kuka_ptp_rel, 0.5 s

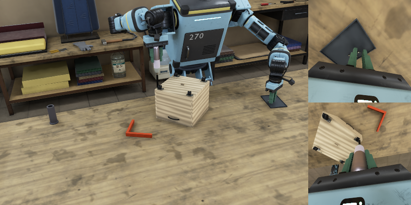R joints 128 68 -89 99 99 -105 30, 462 -418 1098, -1 0 -100, 3 -100 0, 32. L joints 75 32 -64 78 59 -89 68, 549 226 785, 0 0 -100, 47 -88 0, 16. Torso joints 446. Base. Camera 1840 -810 1622, -85 23 -47, 28 96 -5

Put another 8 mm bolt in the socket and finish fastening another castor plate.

R: PTP_REL {A1 -0.13, A2 -0.12, A3 0.18, A4 0.86, A5 0.20, A6 0.08, A7 1.01}
R: GRIP(0.0)
L: PTP_REL {A1 -0.04, A2 0.05, A3 0.00, A4 0.04, A5 0.01, A6 0.03, A7 -0.01}
